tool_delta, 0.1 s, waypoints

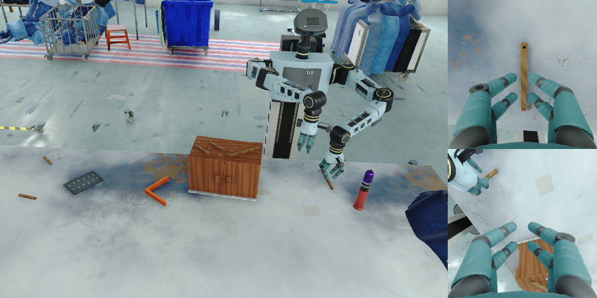R 383 825 1263, 0 100 0, -42 0 -91, 17, tips 19 -16 131, 19 16 131, -19 16 131, -19 -17 131. L 555 1034 1356, 0 100 0, -100 0 -9, 17, tips 18 17 131, 19 -17 131, -19 -16 131, -19 17 131. Base. Camera 1832, 3 56 83, 100 -5 0

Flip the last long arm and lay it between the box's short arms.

R500499500500500499499t500500500i500499500m500500500r500501500 L496504514500500500499t500500499i500500499m500500500r500500500 B500500500
